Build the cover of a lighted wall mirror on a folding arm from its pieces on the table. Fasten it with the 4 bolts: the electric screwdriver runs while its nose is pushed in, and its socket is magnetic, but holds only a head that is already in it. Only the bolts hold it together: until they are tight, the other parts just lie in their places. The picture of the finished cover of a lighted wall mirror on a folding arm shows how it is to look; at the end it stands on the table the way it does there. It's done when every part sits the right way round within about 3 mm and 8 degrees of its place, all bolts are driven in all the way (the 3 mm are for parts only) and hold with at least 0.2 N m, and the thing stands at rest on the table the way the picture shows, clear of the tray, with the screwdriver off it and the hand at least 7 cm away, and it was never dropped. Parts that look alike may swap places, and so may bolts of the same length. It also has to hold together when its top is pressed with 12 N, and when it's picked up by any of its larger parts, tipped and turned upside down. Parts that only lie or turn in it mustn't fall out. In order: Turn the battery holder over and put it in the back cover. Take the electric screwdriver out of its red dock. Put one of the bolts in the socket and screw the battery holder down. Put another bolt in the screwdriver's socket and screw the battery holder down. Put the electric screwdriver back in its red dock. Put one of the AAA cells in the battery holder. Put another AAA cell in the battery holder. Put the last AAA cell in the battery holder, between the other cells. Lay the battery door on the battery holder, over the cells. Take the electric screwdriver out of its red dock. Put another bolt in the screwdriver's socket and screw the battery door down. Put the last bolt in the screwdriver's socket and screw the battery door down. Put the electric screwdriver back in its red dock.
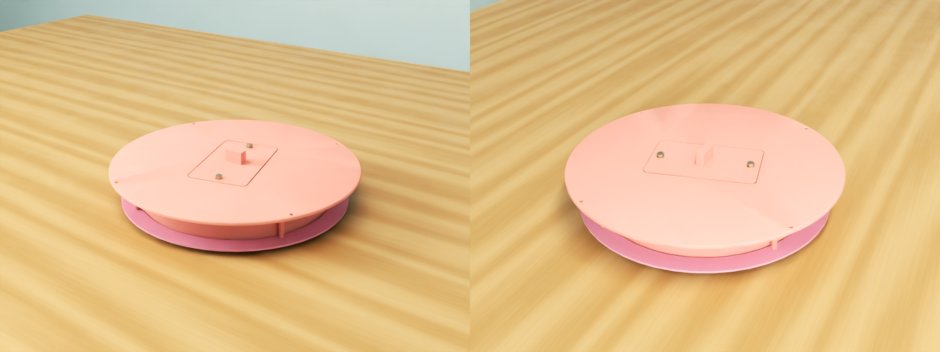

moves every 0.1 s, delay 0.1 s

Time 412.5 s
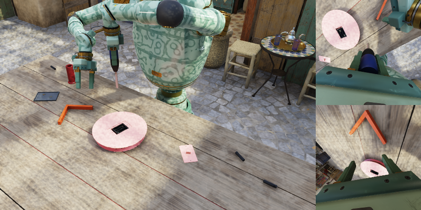C536 R416678519498585447549547573078e390632615 L452645522500600499483501599037e509576477

R485498523510528485500 L493499532
R485498522509529486500 L495499521
R484497520509530487500 L498499511
R483497519510530488500
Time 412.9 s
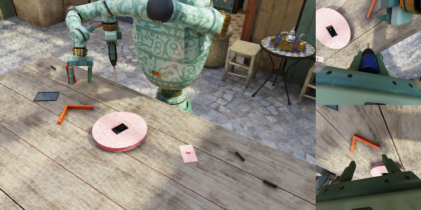C536 R409677528497592461585523548078e389626619 L449645535500600499483501599037e501575486

R483498519510530489500
R482498519509531490500
R480498519509531491500
R478497519510531493500
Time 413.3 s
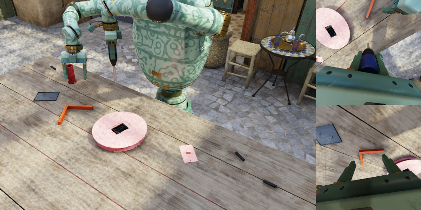C536 R401676536498597475600503506078e388621621 L449645535500600499483501599037e501575487

R478496520510532494500
R476495521509532495500
R475495522509532496500
R474496521510532496500
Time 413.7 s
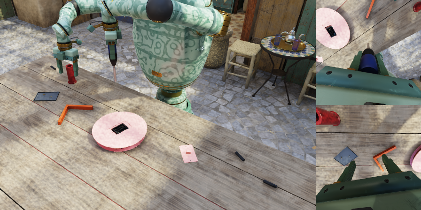C536 R390675544499599490591497459078e388618623 L449645535500600499483501599037e501575487

R478496517508527497500
R484497513506519499500
R491498508504511500500
hold
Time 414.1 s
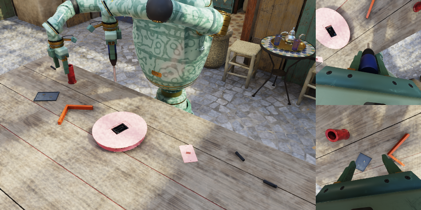C536 R380674551500600501571500429078e388615624 L449645535500600499483501599037e501575487

hold
hold
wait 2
B500498500
B500494500
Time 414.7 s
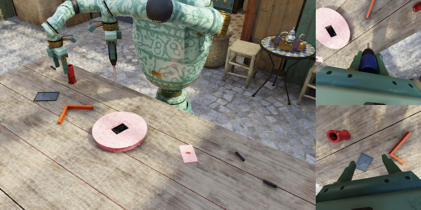C536 R380674551500600501570501428078e388615623 L449645535500600499483501599037e501575487

B500488500
B500481500
B500475500
B500469500
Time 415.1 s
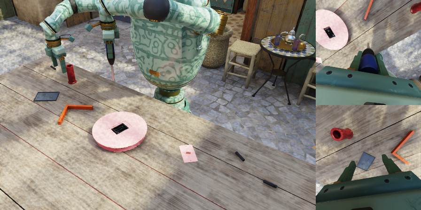C536 R376673553500600501570501429078e384615626 L445645537500600499483500599037e496575490

B500464500
B499460500
B499457499
B500453499
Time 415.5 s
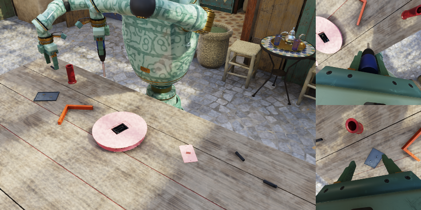C536 R364674562500600501570501429078e371615635 L432645546500600499483501599037e484575498

B500451500
B500450500
B500450500
B500450500
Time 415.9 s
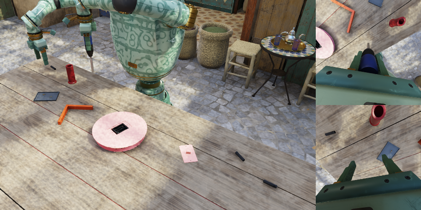C536 R347674575500600501570501428078e354615647 L415645558500600499483501599037e467575510

B499451499
B499452499
B500456500
B500460500
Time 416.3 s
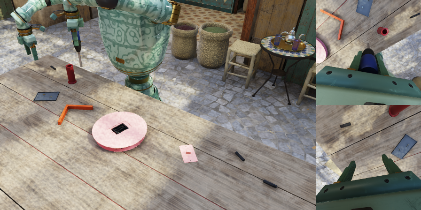C536 R329674587500600501570501428078e337615660 L398645571500600499484501599037e449575523

R501499499 B500464500
B500469500
B500475499
B500481500
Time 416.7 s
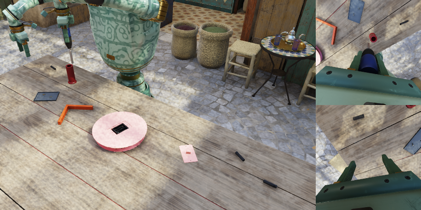C536 R316674596500600501570501428078e324615669 L384645580500600499483501599037e436575532

B500486500
hold
hold
hold
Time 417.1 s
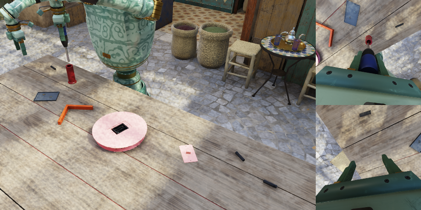C536 R311674600501600501570500428078e319615672 L379645584500600499484501599037e431575535

hold
hold
hold
hold
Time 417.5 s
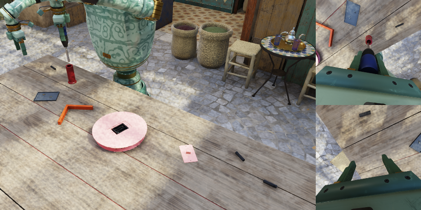C536 R311674600500600501570501428078e319615672 L380645583500600499484501599037e431575535

hold
hold
hold
hold
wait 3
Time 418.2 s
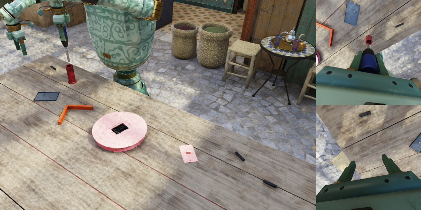C536 R311674600500600501570501428078e319615672 L380645583500600499484501599037e431575535

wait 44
L500500500
L500505501
L499511502500500501500
L499517502
L501523501500500501500
